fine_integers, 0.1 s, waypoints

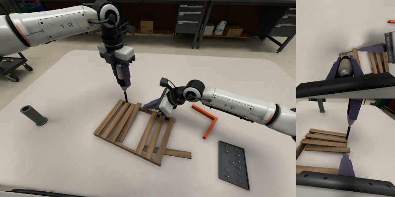R 510 58 41, 22 66 -72, 95 -30 1, 0. L 546 162 160, 4 -3 -100, -40 -92 1, 36. Base. Head 6 48. Camera 147 8 510, 67 7 -74, 11 -99 0
50982,5824,4125,-20688,-15162,-8471,0,54553,16201,16041,30516,-6373,696,3579,0,0,0,1112,8381

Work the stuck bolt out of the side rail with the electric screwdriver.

50819,5623,1658,-20997,-15290,-8067,0,54491,16116,16838,30132,-6257,525,47,23,1,-3,1117,8381
